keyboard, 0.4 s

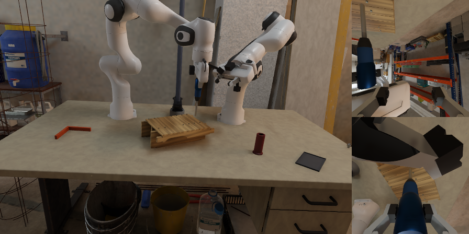R 120 206 1068, -1 99 10, 7 10 -99, 36. L 226 186 1028, -66 54 -53, 62 -1 -78, 64. Camera 515, 2 33 94, 100 -5 0

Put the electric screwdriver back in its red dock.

R> d16 s27 k5 q5 l1 x9 L> a8 f58 w15 k4 e22 j9
